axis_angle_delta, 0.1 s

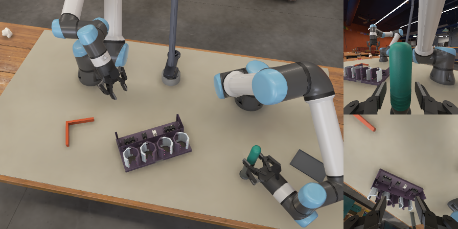R 310 -169 980, 19 38 -91, -88 47 1, 58. L 487 426 908, -71 -71 0, -71 71 0, 58. Camera 1122 219 2011, -58 -11 -81, -19 98 0

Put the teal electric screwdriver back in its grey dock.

right position: 0.0 0.0 0.0
left position: 0.9 0.9 0.0
